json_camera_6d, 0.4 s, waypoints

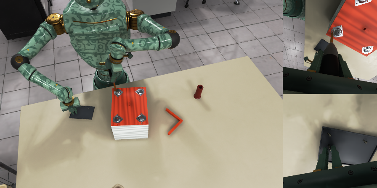R -436 118 1400, 2 57 82, 94 -29 18, 10. L -162 -94 1166, -26 63 73, 33 77 -55, 36. Base. Camera 1219, -2 -58 -82
{"right": {"position": [-0.436, 0.118, 1.400], "rotation": [-0.338, -0.767, 0.546, 0.941, -0.287, 0.178], "gripper": 0.010}, "left": {"position": [-0.162, -0.094, 1.166], "rotation": [0.905, -0.097, 0.414, 0.333, 0.767, -0.549], "gripper": 0.036}, "base": [0.000, 0.000, 0.000]}

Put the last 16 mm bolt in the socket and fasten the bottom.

{"right": {"position": [-0.436, 0.119, 1.401], "rotation": [-0.338, -0.767, 0.546, 0.941, -0.288, 0.178], "gripper": 0.001}, "left": {"position": [-0.162, -0.090, 1.171], "rotation": [0.909, -0.090, 0.406, 0.322, 0.770, -0.551], "gripper": 0.026}, "base": [0.000, 0.000, 0.000]}
